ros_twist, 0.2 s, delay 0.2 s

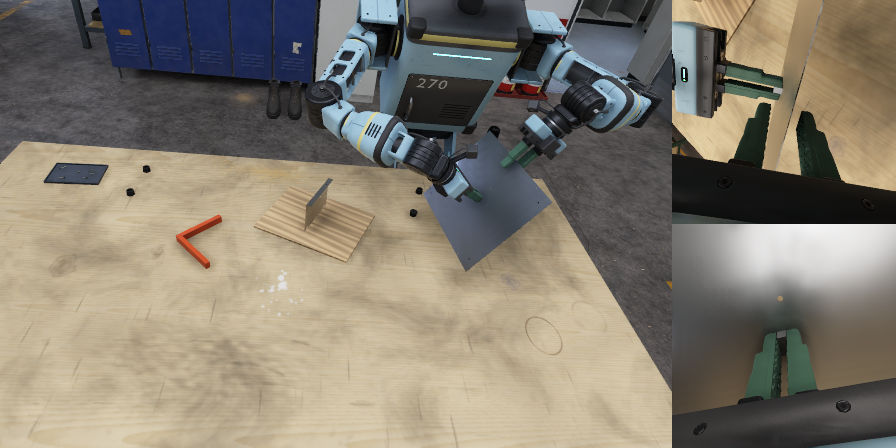R 539 5 177, -14 81 -57, 98 18 0, 8. L 518 74 256, 10 -56 -82, -14 81 -57, 26. Base. Camera 1443 -429 837, -75 8 -65, 2 100 10

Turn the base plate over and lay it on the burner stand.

right_twist: {linear: {x: -0.003, y: -0.012, z: 0.004}, angular: {x: -0.06, y: -0.02, z: 0.04}}
right_gripper: {position: 0.000}
left_twist: {linear: {x: -0.008, y: 0.070, z: 0.078}, angular: {x: 0.04, y: 0.11, z: 0.22}}
left_gripper: {position: 0.056}
cmd_vel: {linear: {x: 0.000, y: 0.000}, angular: {z: 0.00}}
